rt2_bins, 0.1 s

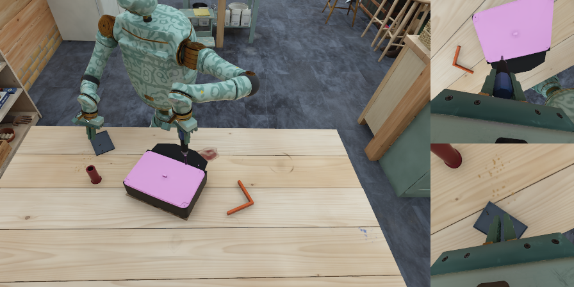R 473 -117 86, 29 -3 -96, 28 -95 11, 8. L 419 401 320, 0 -1 -100, -34 -94 1, 27. Base. Camera 974 799 1083, -59 -28 -76, -48 88 4

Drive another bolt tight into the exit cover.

0 125 130 118 135 124 103 234 128 128 128 128 128 128 254 128 128 128
